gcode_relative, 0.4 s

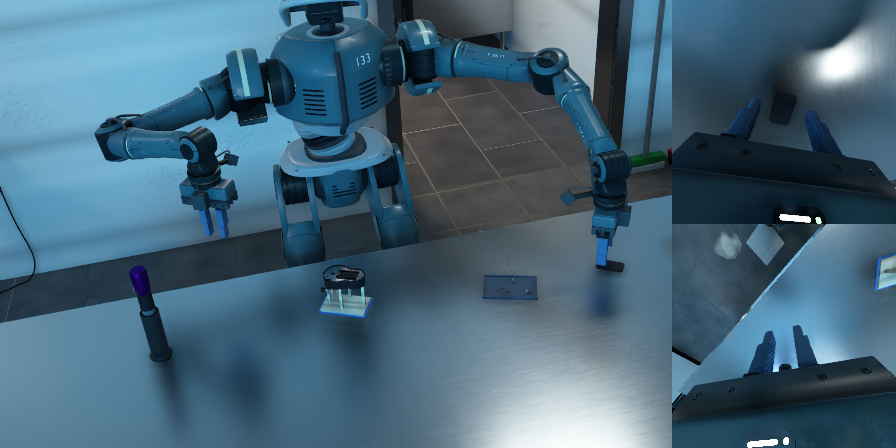R 372 -337 172, 0 0 -100, 52 85 0, 26. L 539 481 44, -1 0 -100, -82 57 1, 63. Base. Camera 1921 -257 1130, -84 10 -54, 18 98 -10

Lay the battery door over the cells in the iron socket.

T2 G91 G1 X0.4 Y0.3 Z-9.3 A-0.3 B-0.2 C-0.2 S66.4
